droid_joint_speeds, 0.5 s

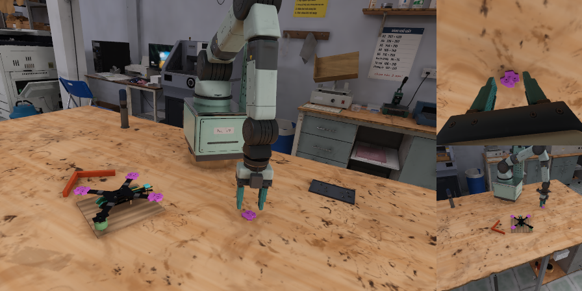R joints -91 53 0 115 -2 12 18, -11 389 797, 0 0 -100, -97 26 0, 52. Camera 286 953 1220, -29 -88 -37, -96 29 7

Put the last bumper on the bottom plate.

[0.00, 0.11, 0.00, -0.05, 0.00, -0.06, 0.00, 0.44]
